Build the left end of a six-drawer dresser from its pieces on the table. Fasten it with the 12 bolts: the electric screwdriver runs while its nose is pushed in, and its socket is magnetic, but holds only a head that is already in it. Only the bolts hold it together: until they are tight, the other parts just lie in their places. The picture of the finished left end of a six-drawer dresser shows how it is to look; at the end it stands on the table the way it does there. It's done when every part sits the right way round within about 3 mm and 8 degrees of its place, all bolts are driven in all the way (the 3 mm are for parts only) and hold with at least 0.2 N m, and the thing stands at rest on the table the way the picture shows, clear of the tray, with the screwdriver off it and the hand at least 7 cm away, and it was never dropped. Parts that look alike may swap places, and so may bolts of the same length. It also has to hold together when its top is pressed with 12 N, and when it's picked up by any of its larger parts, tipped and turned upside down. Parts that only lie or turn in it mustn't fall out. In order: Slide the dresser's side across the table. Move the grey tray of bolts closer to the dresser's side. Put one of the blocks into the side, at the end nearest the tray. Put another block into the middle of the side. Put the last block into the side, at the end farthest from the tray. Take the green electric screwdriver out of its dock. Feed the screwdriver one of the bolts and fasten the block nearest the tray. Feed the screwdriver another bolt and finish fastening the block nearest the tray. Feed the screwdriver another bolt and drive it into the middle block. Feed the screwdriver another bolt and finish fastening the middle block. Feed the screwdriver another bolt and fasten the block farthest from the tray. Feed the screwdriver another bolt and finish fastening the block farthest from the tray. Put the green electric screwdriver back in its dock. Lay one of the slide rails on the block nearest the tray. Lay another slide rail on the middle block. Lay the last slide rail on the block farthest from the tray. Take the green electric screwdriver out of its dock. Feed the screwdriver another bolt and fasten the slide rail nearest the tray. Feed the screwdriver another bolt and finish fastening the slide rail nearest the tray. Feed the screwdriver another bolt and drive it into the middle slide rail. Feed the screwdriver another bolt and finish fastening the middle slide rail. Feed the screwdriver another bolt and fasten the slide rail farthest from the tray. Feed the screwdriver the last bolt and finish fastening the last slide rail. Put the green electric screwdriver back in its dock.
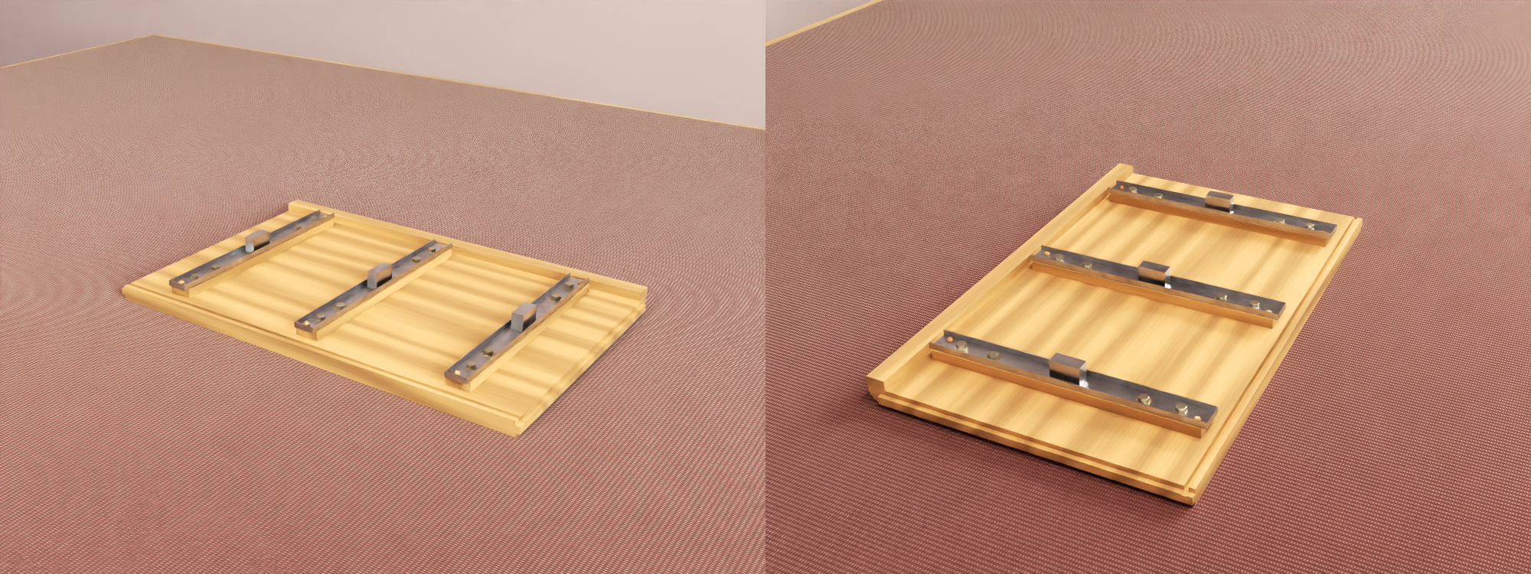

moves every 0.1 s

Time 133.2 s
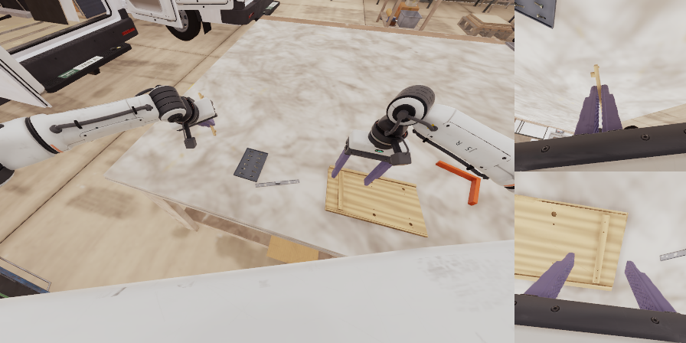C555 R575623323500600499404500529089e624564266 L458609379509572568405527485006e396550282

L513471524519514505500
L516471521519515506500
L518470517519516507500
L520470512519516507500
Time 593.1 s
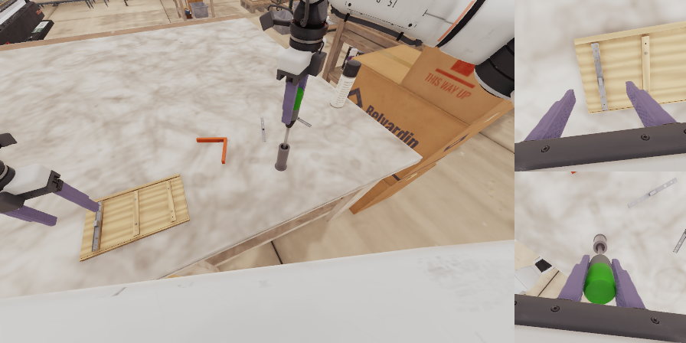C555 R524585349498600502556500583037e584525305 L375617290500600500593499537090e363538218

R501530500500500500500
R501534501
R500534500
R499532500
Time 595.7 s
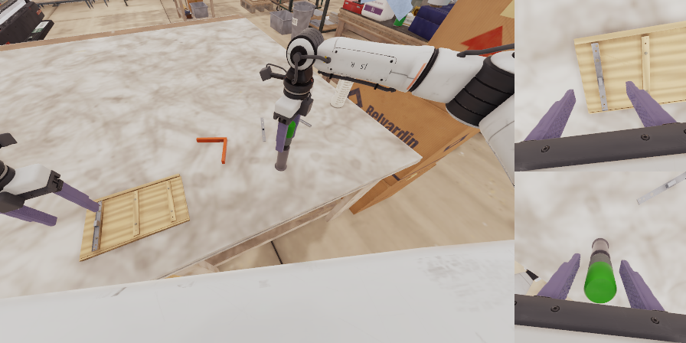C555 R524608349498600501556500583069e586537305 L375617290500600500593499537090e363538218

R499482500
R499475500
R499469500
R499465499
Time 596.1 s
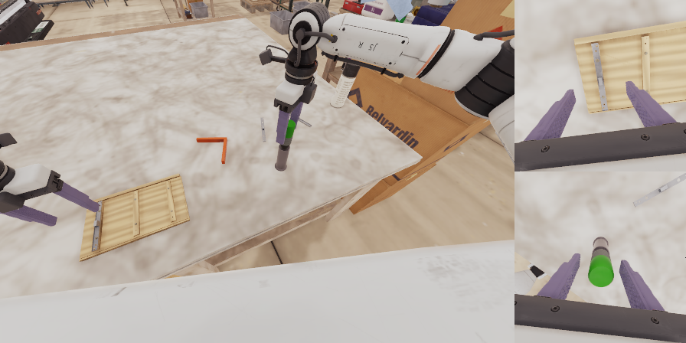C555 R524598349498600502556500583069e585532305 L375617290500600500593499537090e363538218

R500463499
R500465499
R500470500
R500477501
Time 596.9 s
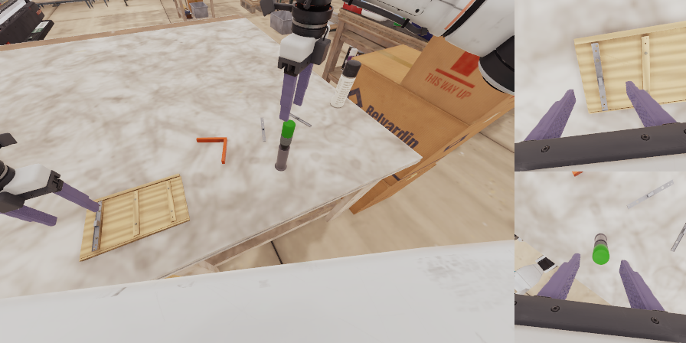C555 R524578349498600501556500583069e584524305 L375617290500600501593499537090e363538218

hold
hold
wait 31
L504499502
L515496507500502499500
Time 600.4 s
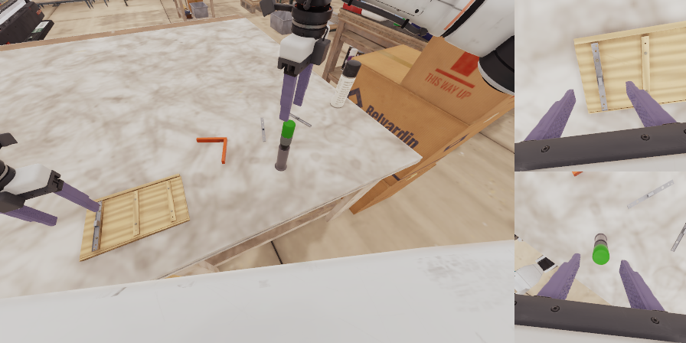C555 R524578349498600501556500583069e584524305 L375617291500600500593499537090e363539218

L530491515499506498500
L544485521499509498500
L554480523499510499500
L556476521500511500500
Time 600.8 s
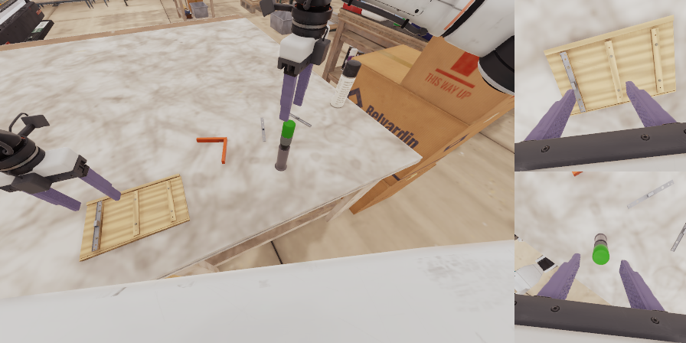C555 R524578349498600501556500583069e584524305 L394611299503600499597498526090e364544231

L553475516500511500500
L545476511501510501500
L534481507501508501500
L520488503501505500500
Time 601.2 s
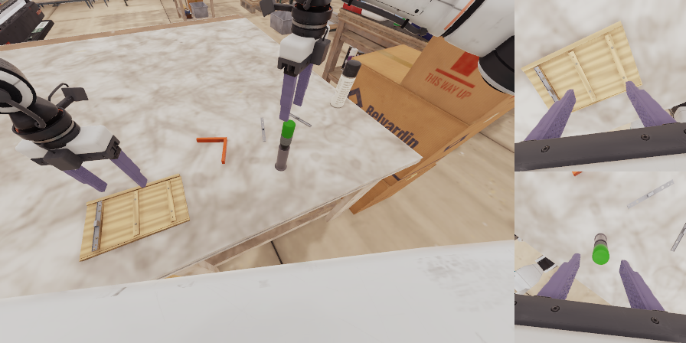C555 R524578349498600501556500583069e584524305 L413601305501600500599499511090e368546247

L508495501
L502499500
hold
hold
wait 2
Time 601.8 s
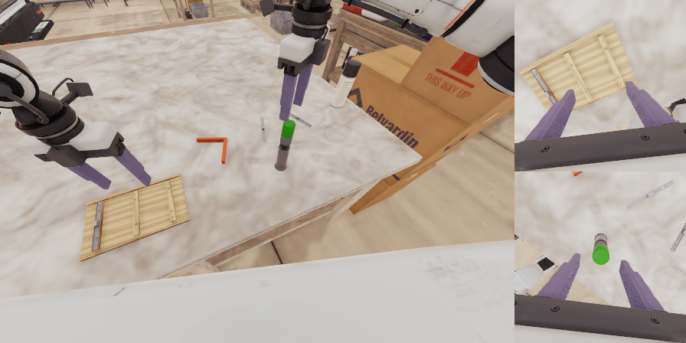C555 R524578349498600501556500583069e584524305 L416599305501600501600499509090e369546248

hold
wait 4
L499500501500500500538
L495502501499499500500
L489504502499496500500
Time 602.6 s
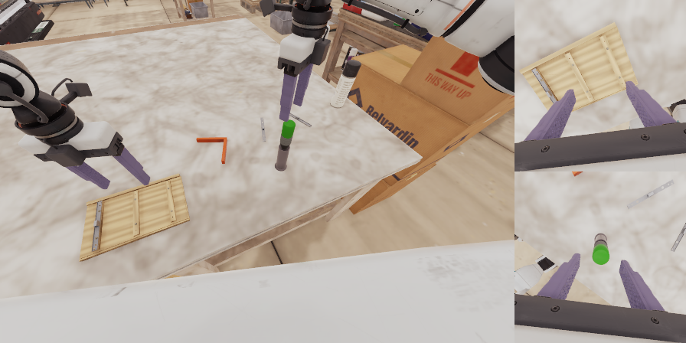C555 R524578349498600501556500583069e584524305 L414600305501600500599499511095e369546248

L480506503500493500500
L471507504500490500500
L463509505500487500500
L457512505500485501500
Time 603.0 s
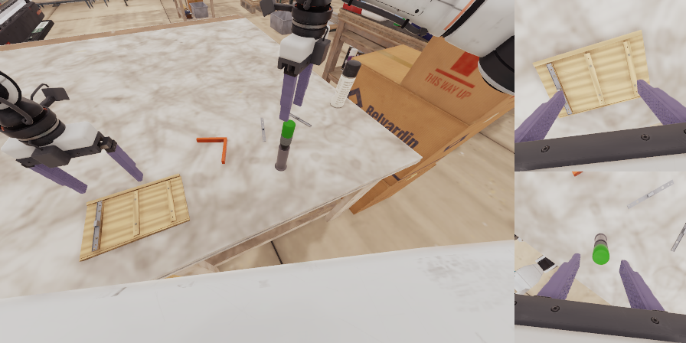C555 R524578349498600501556500583069e584524305 L400604307501600500596499528128e367546243

L455513503501485501500
L455513500501485500500
L455512497500485500500
L455512494500486501500
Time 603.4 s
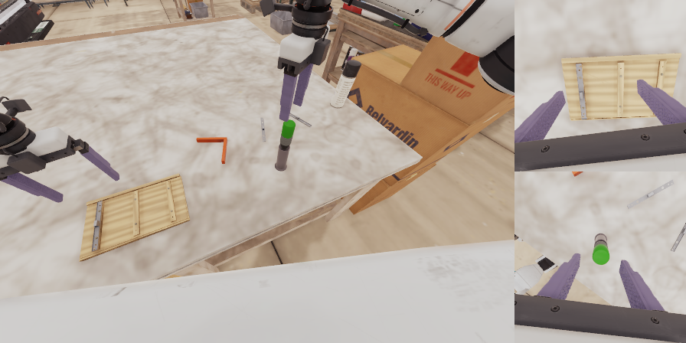C555 R524578349498600501556500583069e584524305 L380609306502600500587499549128e365545235

L455512492500486501500
L456512490500486501500
L457511488501487501500
L459511486501487500500
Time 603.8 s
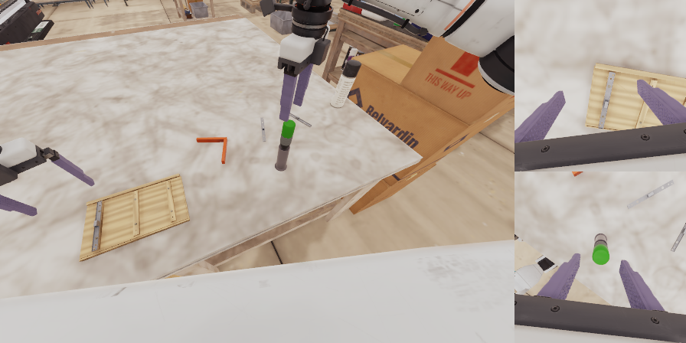C555 R524578349498600501556500583069e584524305 L360615301501600501575499566128e363543228

L464509488500489500500
L471506491500491501500
L481504494500494501500
L489502495500496501500
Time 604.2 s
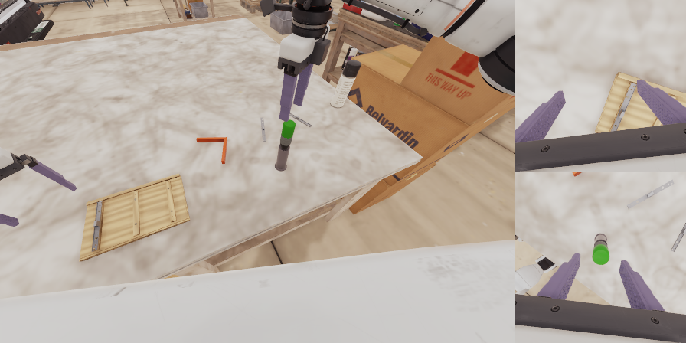C555 R524578349498600501556500583069e584524305 L349617298501600501566499575128e363542225

L495501497
hold
hold
hold
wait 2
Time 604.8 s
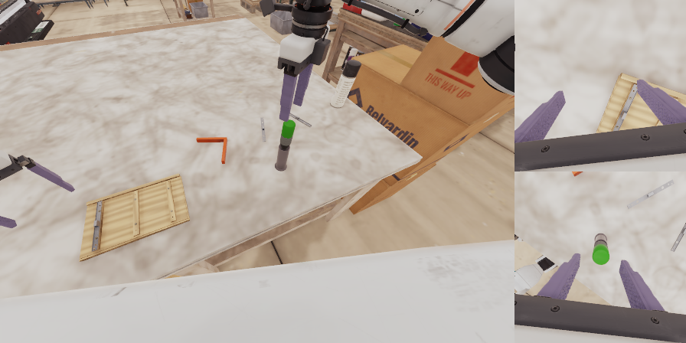C555 R524578349498600501556500583069e584524305 L349618297500600501565499576128e363542224

R501500500 L501500502 B498500496
R506500499500501500500 L504500507500501500500 B493500487
R514500498500503500500 L509499514500503500500 B487500475
R520499496500504500500e517497493 L513499520500504500500 B481501464
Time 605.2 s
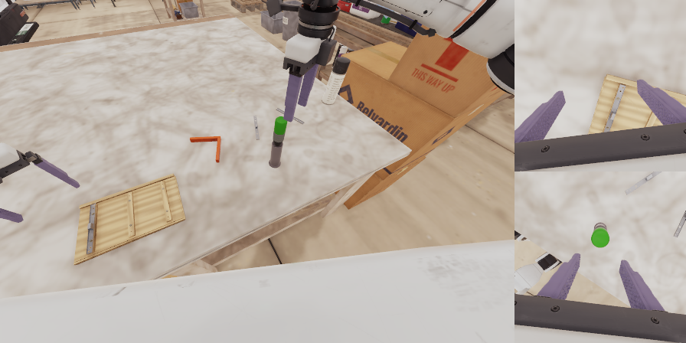C555 R528578348498600501558500581069e585524306 L351618301501600501568499574128e363543226

R522499495500505500500 L515499523500504500500 B475501455
R521499495500505500500 L515499522500504500500 B471501446
R520499495500504500500 L514499520500504500500 B467502439
R518500496500503500500 L513500518500504501500 B464502433
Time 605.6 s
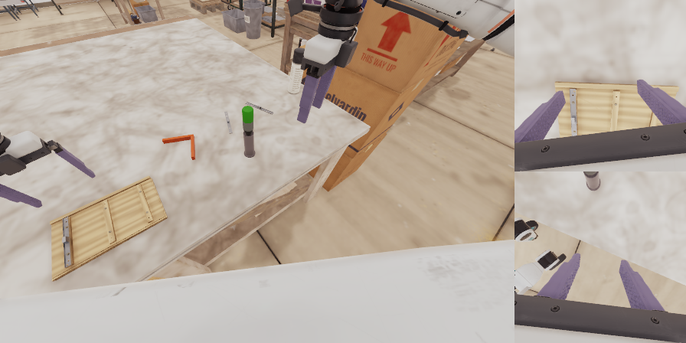C555 R537578346498600502564500577069e592523304 L358617311501600500572499569128e364547235

R514500496500503500500 L511500515501503500500 B462502428
R512500496500503500500 L509500512501503500500 B460503425
R509500497 L506500509 B459503424
R504499498 L504500505500501500500 B460503424
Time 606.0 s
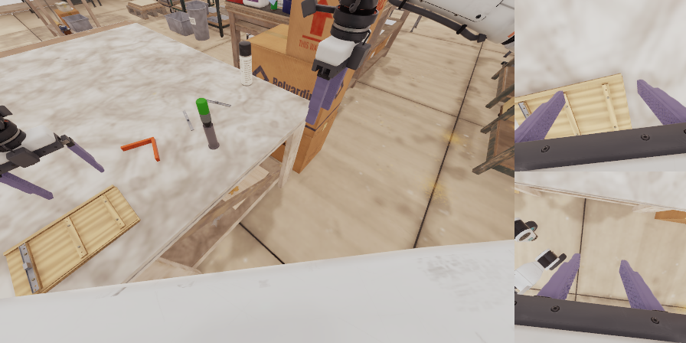C555 R542578345498600502566500575069e596524303 L361617316501600500574499567128e366549240

B461503426
R498500501 L498500499 B463503430
R494500501 L495500494500499500500 B465502436
R490500502500498499500 L493501491501498500500 B469502442
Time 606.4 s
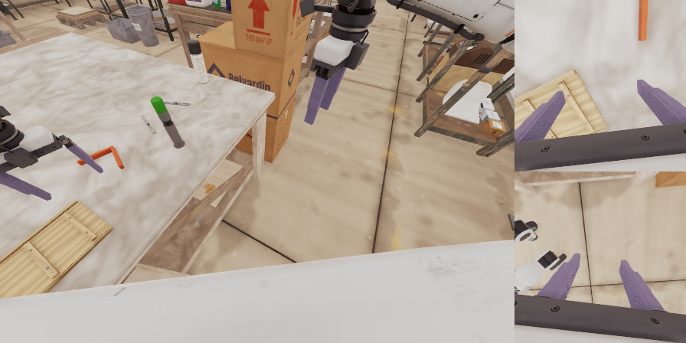C555 R540578345498600502566500575069e596524302 L360617315501600500574499567128e366549240

R488500503500497499500 L491501488501497500500 B473501449
R485500504500497500500 L488501485500497500500 B478501458
R483500505500497500500 L487500483500497500500 B484501469
R480500505500496500500 L485500480500496500500 B489500479
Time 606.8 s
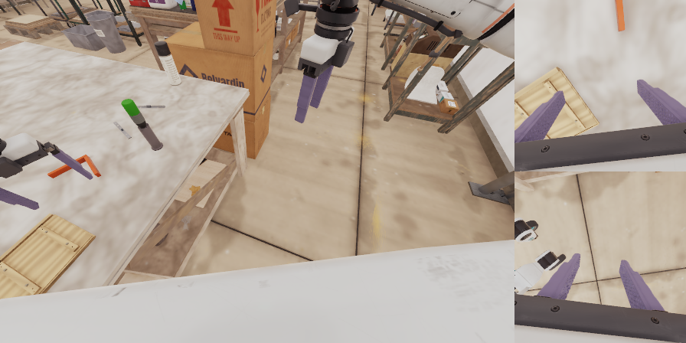C555 R533578347498600502562500579069e592523302 L355617308501600501571499571128e364547235

R477501505500495500500 L484501477500495500500 B495500490
R478501505500495500500 L486501477500495500500 B502500498
R482500504500497500500 L488501480500496499500 B511500501
R489501503500498500500 L492501488 B521500500
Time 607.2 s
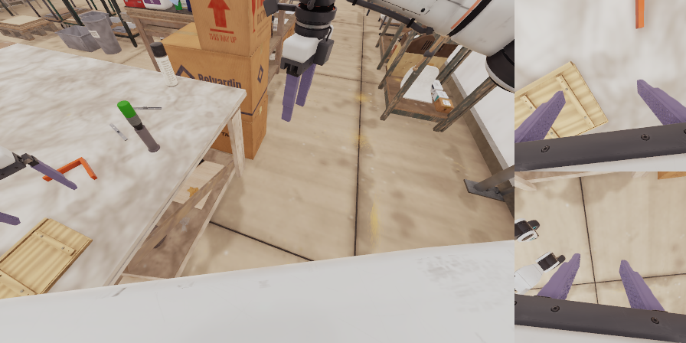C555 R525577349498600502557500582069e585523303 L349617298501600501566498575128e363543225

R496501503 L497500496499499500500 B531500499
R499501502 B539500499
B547500499
B553500499
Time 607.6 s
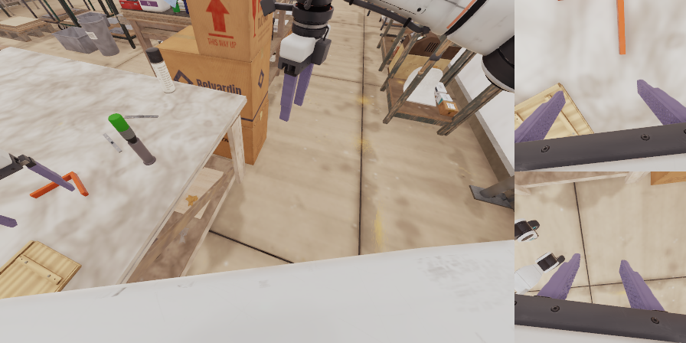C555 R524578349498600502556499583069e584523302 L349617298501600501565499576128e363543222

R500501501 B558500499
B562500499
B565499499
B566499499
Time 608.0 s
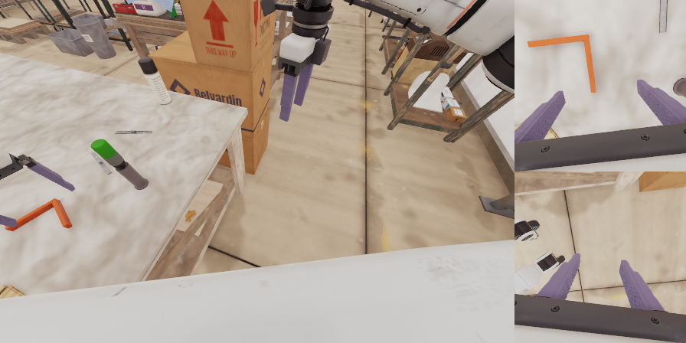C555 R524578349498600502556500583069e584523301 L349617298501600501565499576128e363543221

B566500499
B564500499
B560500499
B555500499
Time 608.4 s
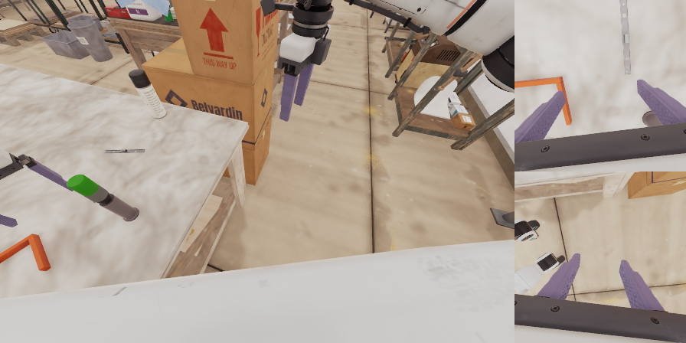C555 R524578349498600502556500583069e584523301 L349617297501600500565499576128e363543222

B550500499
B543500499
L500500499 B534500499
R499499499 B525500500
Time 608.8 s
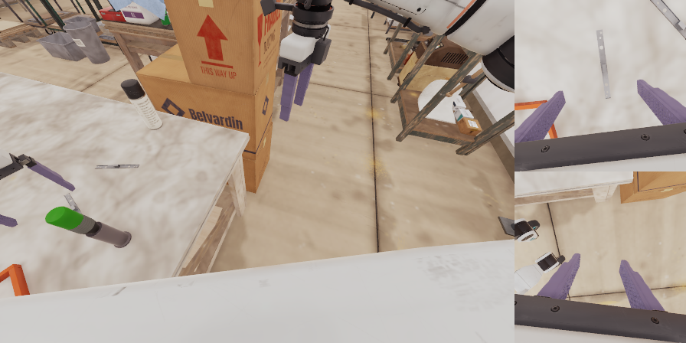C556 R524578349498600501556500583069e584523303 L349617297501600500565499576128e363543223

L499499497 B516500500
B507500500
hold
hold
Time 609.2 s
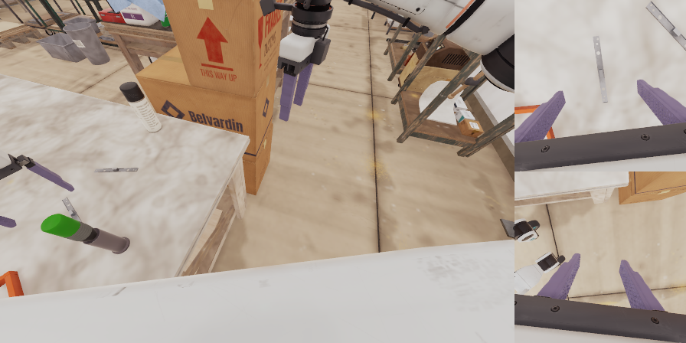C555 R524578349498600502556500583069e584523305 L349617297501600500565499576128e363542225

hold
hold
hold
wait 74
L500501500500500500460
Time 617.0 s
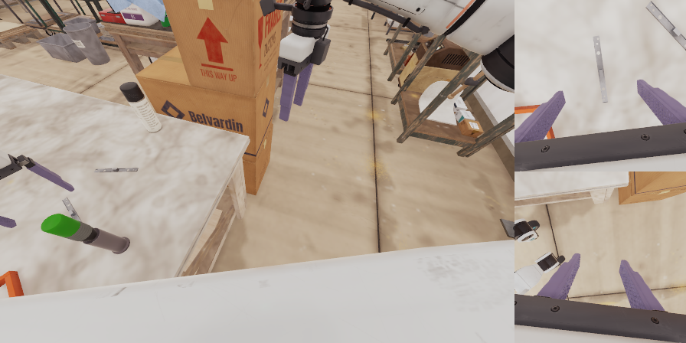C555 R524578349498600502556500583069e584523304 L349617297501600501565499576128e363542225

L499505501500500500460
L499511502500500500460
L498520504
L497527505
